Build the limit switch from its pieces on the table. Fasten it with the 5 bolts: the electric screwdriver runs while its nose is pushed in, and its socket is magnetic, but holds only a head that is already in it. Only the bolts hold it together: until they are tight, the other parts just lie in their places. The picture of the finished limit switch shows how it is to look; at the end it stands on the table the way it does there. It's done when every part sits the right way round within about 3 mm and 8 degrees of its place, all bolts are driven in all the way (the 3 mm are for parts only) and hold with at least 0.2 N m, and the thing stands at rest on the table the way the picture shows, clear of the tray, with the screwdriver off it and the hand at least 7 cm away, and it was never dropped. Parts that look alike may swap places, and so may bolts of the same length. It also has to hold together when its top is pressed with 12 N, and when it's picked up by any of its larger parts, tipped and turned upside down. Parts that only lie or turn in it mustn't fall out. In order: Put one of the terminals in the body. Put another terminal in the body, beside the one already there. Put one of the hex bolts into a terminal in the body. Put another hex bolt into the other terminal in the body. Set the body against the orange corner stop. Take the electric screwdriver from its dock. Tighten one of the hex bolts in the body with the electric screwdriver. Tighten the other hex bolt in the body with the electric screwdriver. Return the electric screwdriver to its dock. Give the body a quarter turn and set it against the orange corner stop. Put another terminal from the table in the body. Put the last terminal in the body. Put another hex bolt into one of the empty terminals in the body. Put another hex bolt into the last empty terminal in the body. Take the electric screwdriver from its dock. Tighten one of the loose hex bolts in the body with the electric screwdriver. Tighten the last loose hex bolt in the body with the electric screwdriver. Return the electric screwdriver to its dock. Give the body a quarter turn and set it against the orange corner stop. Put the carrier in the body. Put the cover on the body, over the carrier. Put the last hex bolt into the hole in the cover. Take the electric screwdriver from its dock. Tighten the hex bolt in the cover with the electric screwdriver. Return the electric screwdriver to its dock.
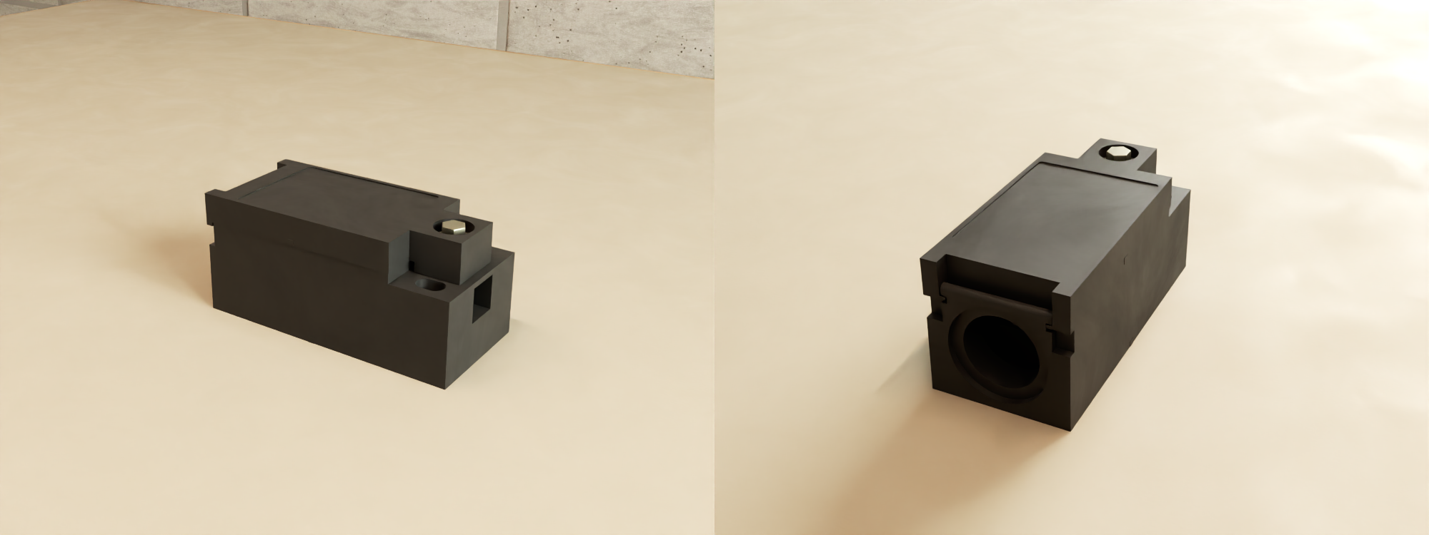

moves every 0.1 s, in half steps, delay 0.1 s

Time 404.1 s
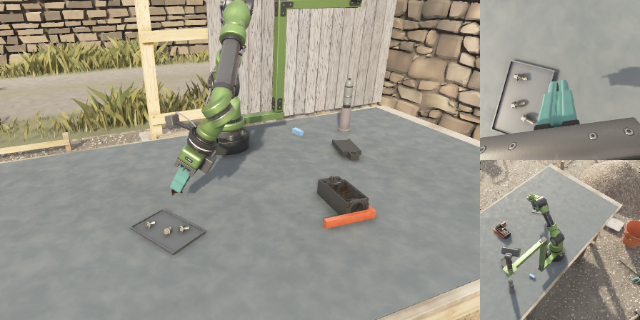C525 R463608439452587513528501596001e498511492

R609506515503522500500
R607506512501522502500
R605506513501520502500
R605506516503520503500
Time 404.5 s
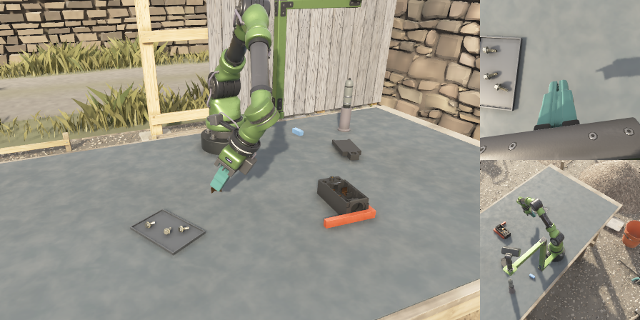C525 R483609441454586521541500591001e507514493

R605508516503520503500
R607512515501518502500
R604516515501514502500
R600518513501512502500
